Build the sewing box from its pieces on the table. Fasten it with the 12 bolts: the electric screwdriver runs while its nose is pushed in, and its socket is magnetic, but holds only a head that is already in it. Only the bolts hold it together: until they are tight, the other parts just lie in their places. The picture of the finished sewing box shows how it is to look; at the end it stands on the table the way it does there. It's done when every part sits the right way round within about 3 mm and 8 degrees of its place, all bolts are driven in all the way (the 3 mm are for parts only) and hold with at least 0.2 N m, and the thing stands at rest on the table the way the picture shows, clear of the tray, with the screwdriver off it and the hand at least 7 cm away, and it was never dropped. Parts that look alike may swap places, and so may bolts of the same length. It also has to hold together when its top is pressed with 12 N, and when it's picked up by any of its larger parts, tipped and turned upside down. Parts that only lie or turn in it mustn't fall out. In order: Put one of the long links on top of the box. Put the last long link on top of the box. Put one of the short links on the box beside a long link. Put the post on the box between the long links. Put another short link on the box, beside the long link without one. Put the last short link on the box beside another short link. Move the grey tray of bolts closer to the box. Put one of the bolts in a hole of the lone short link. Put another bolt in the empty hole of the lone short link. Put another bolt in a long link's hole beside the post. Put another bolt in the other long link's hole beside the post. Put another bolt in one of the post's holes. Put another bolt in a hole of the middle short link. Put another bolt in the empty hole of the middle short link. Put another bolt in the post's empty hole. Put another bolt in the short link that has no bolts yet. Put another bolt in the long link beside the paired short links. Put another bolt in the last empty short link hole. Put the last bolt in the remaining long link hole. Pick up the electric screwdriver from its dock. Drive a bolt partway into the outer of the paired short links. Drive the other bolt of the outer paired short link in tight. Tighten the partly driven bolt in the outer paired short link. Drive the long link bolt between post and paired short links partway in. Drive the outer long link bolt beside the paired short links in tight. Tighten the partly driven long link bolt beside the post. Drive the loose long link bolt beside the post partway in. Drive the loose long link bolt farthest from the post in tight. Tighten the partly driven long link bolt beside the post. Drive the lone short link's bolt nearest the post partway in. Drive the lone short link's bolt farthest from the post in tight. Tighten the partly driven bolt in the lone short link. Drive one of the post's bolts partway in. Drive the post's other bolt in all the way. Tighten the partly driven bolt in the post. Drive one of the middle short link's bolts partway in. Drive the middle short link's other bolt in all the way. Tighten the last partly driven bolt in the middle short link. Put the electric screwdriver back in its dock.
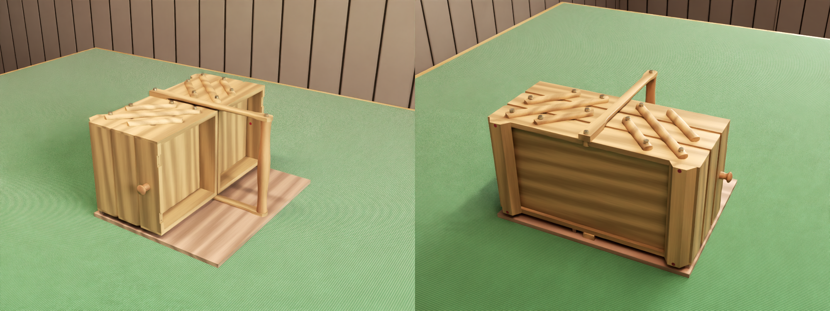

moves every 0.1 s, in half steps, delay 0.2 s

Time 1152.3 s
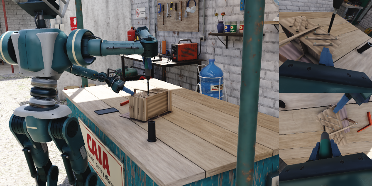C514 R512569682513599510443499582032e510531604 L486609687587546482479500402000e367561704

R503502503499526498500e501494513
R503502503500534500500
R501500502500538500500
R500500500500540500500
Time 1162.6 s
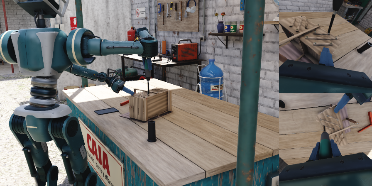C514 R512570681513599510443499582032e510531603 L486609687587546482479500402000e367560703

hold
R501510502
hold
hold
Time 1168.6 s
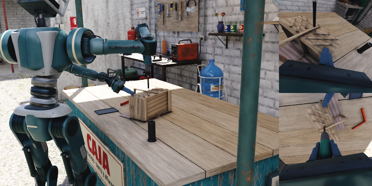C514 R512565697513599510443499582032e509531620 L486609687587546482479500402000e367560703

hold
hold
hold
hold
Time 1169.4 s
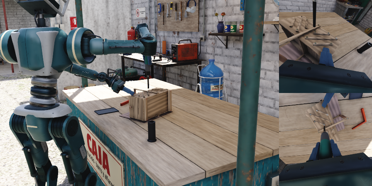C514 R512565697513599510443499582032e509531620 L486609687587546482479500402000e367560703

hold
hold
hold
hold
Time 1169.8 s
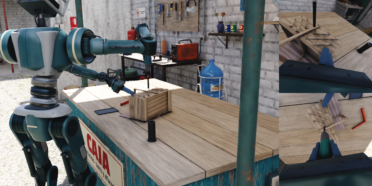C514 R512565697513599510443499582032e509531620 L486609687587546482479500402000e367560703

hold
hold
hold
hold
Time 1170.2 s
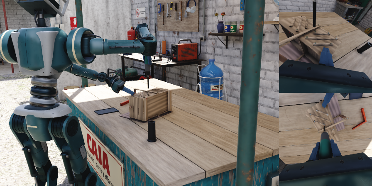C514 R512565697513599510443499582032e509531620 L486609687587546482479500402000e367560703

hold
R500500503497500500500
R495506512489500499500
R491514524480500499500
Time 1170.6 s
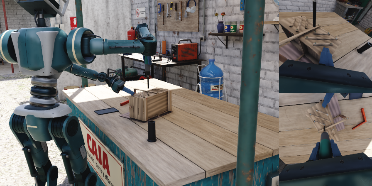C514 R512565697513599509443500582032e509531621 L486609687587546482479500402000e367560703

R491516526480500499500
R494514521486500499500
R498510510
R500506503
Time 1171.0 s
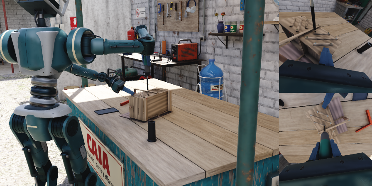C514 R511568702514599497443511582032e506531631 L486609687587546482479500402000e367560703

R502504499
hold
R500500497
hold
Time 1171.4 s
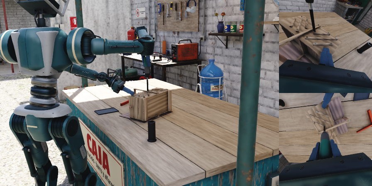C514 R511569702514599496443511582032e506532632 L486609687587546482479500402000e367560703

R499500496
R499498496
R500498494
R500498494
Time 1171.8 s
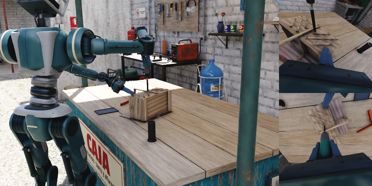C514 R511569702514599496443511582032e506532631 L486609687587546482479500402000e367560703

R500498494503500500500
R501498492506500500500
R501498489506500500500
R502498487508500501500
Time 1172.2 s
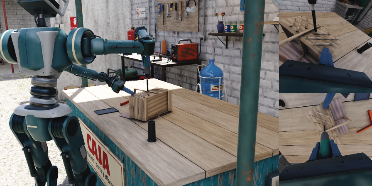C514 R511569700514599498443509582032e507532629 L486609687587546482479500402000e367560703

R502498487508500501500
R501498489508500501500
R501500492507500502500
R501500492507500502500
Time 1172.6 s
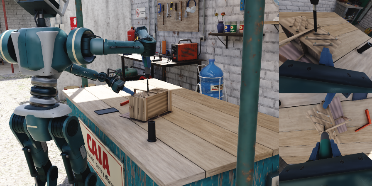C514 R511569698513599505443504582032e508532623 L486609687587546482479500402000e367560703

R500500494506500500500
R500500497
hold
R500500500500500500500
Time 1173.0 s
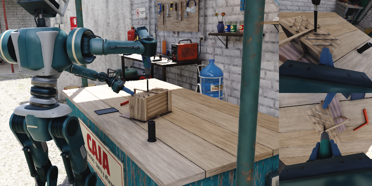C514 R511569697513599509443500582032e509532619 L486609687587546482479500402000e367560703

hold
hold
hold
hold
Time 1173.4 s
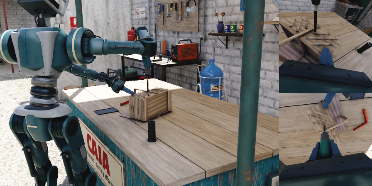C514 R511569697513599509443500582032e509532619 L486609687587546482479500402000e367560703

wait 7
R503500500
R504502502
R501502502
R498500501
R497500500
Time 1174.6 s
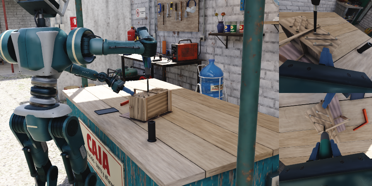C514 R511569697513599509443500582032e509532619 L486609687587546482479500402000e367560703

R496500498
R497502497
R499502496
R502502496
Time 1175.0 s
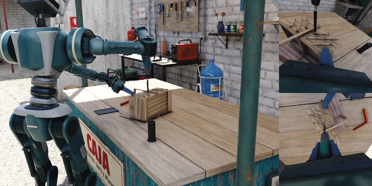C514 R511569697514599509443500582032e509532619 L486609687587546482479500402000e367560703

R505500496
hold
R503500500
R503500503
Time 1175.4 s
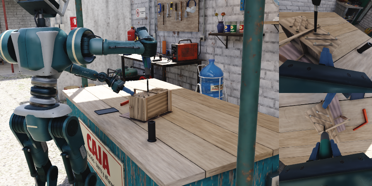C514 R511569696513599510443499582032e509532618 L486609687587546482479500402000e367560703

R501500504
hold
R498500501
R499500498
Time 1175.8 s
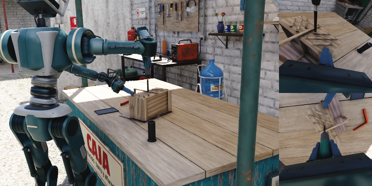C514 R511569697513599509443500582032e509532619 L486609687587546482479500402000e367560703

hold
hold
hold
hold
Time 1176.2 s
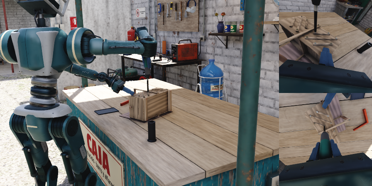C514 R511569696513599509443500582032e509532619 L486609687587546482479500402000e367560703

hold
hold
hold
hold
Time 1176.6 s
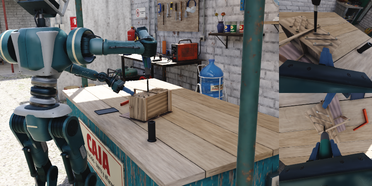C514 R511569696513599509443500582032e509532619 L486609687587546482479500402000e367560703

hold
hold
hold
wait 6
R501500502
